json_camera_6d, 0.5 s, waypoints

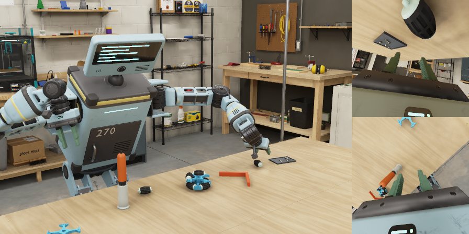R -381 97 1560, 23 96 18, -97 21 16, 39. L 436 173 2157, 43 47 77, -85 -8 53, 53. Base. Camera 707, -1 -98 -22
{"right": {"position": [-0.381, 0.097, 1.560], "rotation": [-0.118, 0.208, -0.971, -0.965, 0.206, 0.162], "gripper": 0.039}, "left": {"position": [0.436, 0.173, 2.157], "rotation": [-0.308, 0.880, -0.362, -0.847, -0.080, 0.526], "gripper": 0.053}, "base": [0.000, 0.000, 0.000]}

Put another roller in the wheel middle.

{"right": {"position": [-0.381, 0.097, 1.560], "rotation": [-0.119, 0.206, -0.971, -0.965, 0.206, 0.162], "gripper": 0.039}, "left": {"position": [0.430, 0.170, 2.132], "rotation": [-0.170, 0.598, -0.783, -0.979, -0.010, 0.205], "gripper": 0.053}, "base": [0.000, 0.000, 0.000]}
